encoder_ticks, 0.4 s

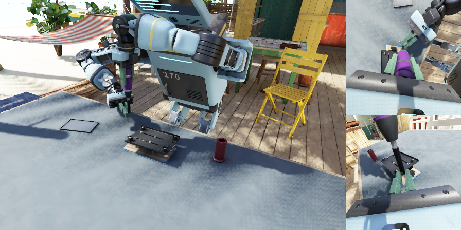R joints 85 66 -83 137 9 -15 -126, 426 -90 106, 48 83 -28, 87 -50 0, 11. L joints 139 1 -83 87 107 -96 -2, 431 -82 256, 0 -4 -100, -100 0 0, 33. Torso joints 340. Base. Camera 1107 476 566, -78 -40 -47, -47 88 4
3017,2799,1101,3608,2146,1879,616,11,3624,2061,1108,3039,3263,958,2028,33,340,0,0,2048

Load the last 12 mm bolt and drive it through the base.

3014,2798,1102,3607,2145,1879,617,11,3625,2068,1111,3040,3265,956,2024,0,340,0,0,2048
